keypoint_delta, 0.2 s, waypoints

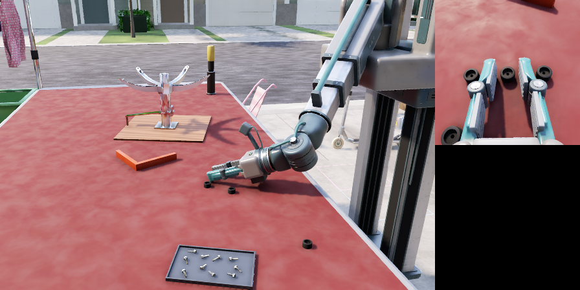R -4 436 922, -87 38 31, 33 1 94, 27. Base. Camera 456, 0 36 93, 100 0 0

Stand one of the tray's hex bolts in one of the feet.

R501494499501500501501500501
